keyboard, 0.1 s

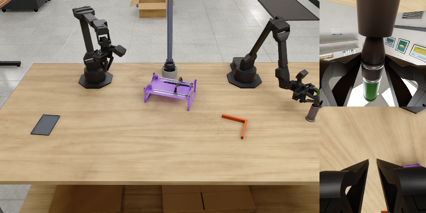R -275 716 1187, -3 100 -4, 41 5 91, 15. L 784 822 1066, 55 -11 -83, 83 1 55, 36. Camera 956, -1 63 78, 100 1 0

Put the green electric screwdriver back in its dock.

R> x1 L> f3 x10
